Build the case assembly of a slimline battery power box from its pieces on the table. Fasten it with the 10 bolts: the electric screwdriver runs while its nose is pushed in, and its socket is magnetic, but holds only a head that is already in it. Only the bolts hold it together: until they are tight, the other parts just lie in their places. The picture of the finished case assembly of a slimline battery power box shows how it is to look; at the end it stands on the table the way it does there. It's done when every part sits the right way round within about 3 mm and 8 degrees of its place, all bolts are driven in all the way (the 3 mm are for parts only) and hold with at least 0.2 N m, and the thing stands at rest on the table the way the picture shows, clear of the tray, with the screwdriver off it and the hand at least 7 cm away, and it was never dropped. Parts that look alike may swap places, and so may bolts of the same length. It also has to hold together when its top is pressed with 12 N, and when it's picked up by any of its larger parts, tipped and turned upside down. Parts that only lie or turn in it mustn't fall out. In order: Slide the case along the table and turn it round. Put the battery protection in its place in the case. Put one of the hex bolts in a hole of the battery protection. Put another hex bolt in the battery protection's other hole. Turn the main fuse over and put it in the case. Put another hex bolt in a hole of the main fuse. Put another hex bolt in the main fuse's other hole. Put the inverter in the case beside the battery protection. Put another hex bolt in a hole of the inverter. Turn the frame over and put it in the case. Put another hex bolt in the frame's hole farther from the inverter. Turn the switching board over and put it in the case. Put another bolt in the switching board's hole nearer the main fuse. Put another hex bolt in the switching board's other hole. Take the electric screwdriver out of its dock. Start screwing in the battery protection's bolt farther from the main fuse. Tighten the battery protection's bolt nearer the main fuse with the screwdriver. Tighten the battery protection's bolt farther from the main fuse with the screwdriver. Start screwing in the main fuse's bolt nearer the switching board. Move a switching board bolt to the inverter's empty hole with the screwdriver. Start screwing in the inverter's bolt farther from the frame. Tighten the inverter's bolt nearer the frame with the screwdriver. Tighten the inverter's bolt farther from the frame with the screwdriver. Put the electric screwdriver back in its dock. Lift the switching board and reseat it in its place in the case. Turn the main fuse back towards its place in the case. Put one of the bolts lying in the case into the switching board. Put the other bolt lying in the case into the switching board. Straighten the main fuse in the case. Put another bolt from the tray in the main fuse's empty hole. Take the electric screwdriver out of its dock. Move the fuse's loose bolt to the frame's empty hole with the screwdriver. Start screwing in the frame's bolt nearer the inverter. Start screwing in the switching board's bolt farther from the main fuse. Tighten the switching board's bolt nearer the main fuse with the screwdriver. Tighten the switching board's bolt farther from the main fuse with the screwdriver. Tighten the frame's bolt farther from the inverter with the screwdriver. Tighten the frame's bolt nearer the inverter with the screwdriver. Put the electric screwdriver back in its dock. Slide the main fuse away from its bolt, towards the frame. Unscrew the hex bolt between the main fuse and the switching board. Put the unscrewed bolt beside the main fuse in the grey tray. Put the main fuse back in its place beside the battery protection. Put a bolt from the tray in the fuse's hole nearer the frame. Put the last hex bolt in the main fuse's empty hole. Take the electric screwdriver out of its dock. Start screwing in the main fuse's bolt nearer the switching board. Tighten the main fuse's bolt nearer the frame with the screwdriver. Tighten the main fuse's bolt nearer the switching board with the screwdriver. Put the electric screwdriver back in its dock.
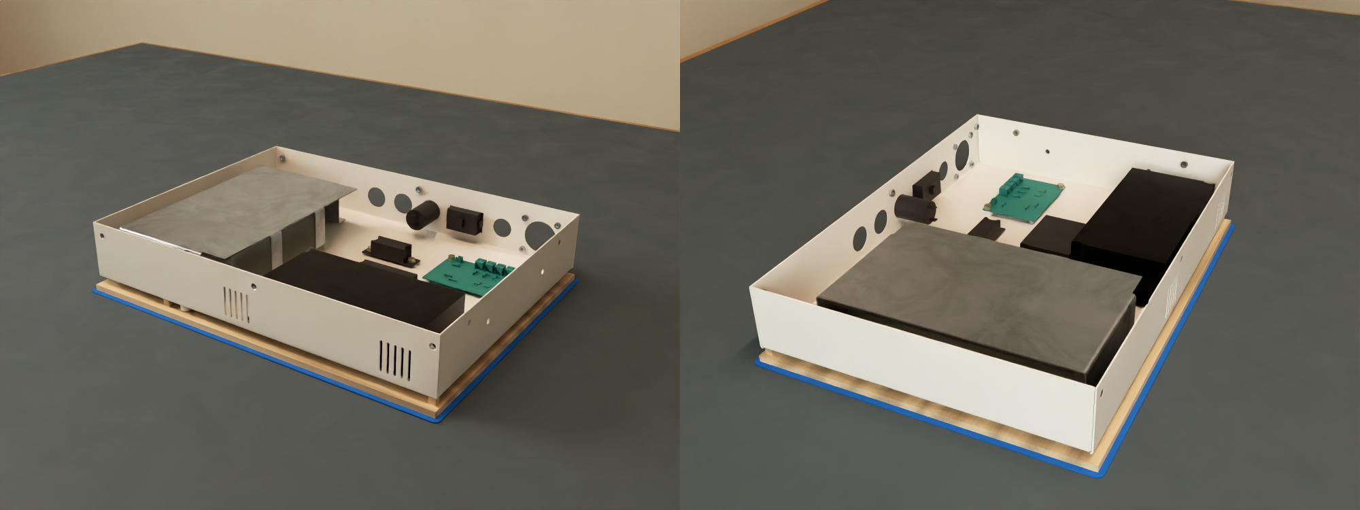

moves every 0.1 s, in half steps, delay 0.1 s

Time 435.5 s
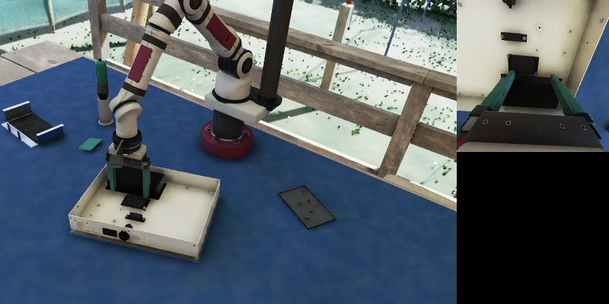C536 R454687456499600500402499520078

R500500503
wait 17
R501500498
R498498496
hold
R500500497
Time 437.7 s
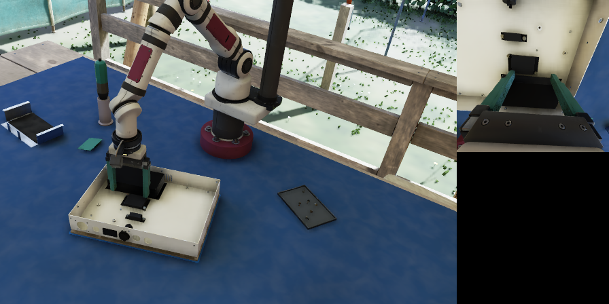C536 R454687455499600500402499519078

hold
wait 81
R500498500
R500486500
R500472500
R502470497500496500500
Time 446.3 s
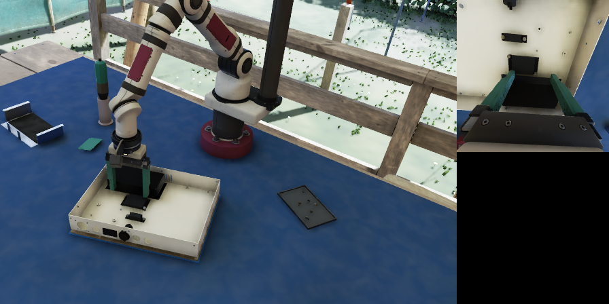C536 R454685455499600500402498519078

R507474493503488500500
R519480487506474499500
R531484481508458499485
R539488474511446498500
R544490470511440498460
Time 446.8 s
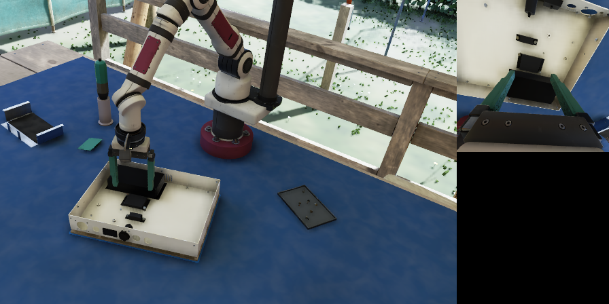C536 R458679452498600504400498500078

R548490471511438498467
R548490471512438497474
R549490474514438498500
R549488474514438498500
R549486474514438498500
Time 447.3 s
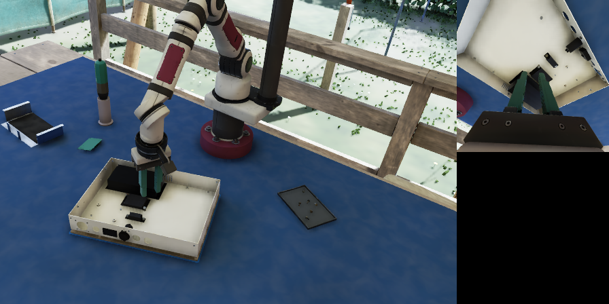C536 R471676445494599514416503445024

R548486475514438498500
R548488478516438499500
R551490480516438499500
R552494486517438497500
R551496490517438497500
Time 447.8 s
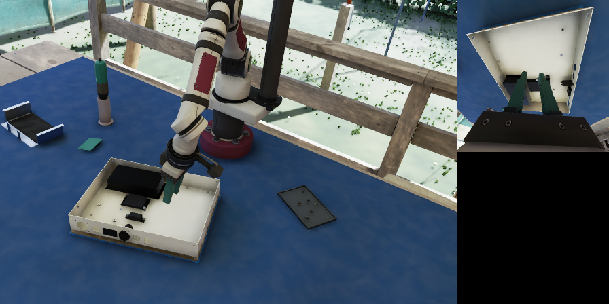C536 R484672438483596522461514409024

R550500496516438499500
R549502501516440499500
R549504501518440499500
R550504502520440500500
R549504504519440501500
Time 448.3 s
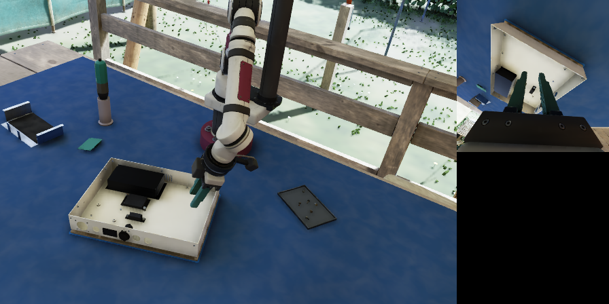C536 R498672437470592524517530406024

R548504505519440501500
R548504505520440500500
R546502504522440501500
R546502504523440502500
R548502505522440504500
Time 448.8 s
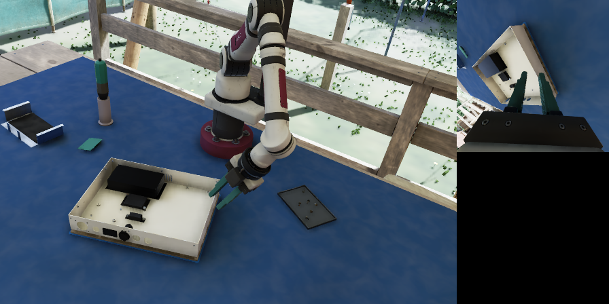C536 R511673438455587519563546437024

R547502507522440504500
R545500506522440504500
R547498507522442506500
R547498507524442508500
R546498509524442508500
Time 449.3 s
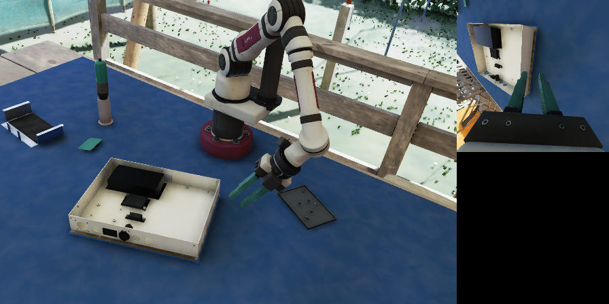C536 R524673440443581508581558491024

R546498509523442509500
R547498510525442510500
R548498512525444513500
R549496514525444513500
R549496511524442515500
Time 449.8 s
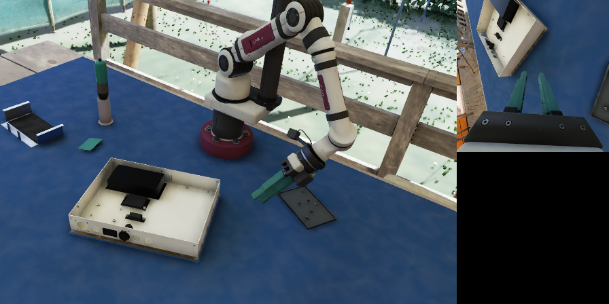C536 R537672442434575492564561547024

R548498512524442518500
R545502516524444518500
R541506518523446519500
R540512519521444522500
R536516521520444524500
